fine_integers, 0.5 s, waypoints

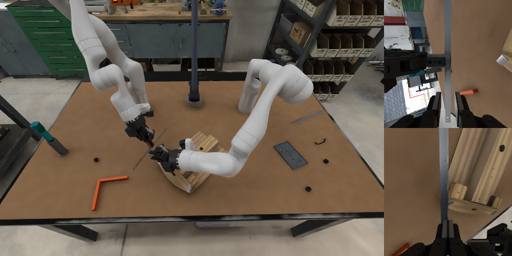R 428 -210 148, 24 33 -91, 38 83 40, 0. L 499 -176 155, -37 -84 -40, 24 33 -91, 20. Camera 879 -33 772, -65 1 -76, 2 100 0
42838,-21005,14804,6465,28437,5762,0,49930,-17616,15464,-6255,-24096,16100,1970

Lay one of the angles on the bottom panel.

42849,-20980,14811,6463,28438,5763,0,48490,-20613,13992,-6272,-23934,16173,1917
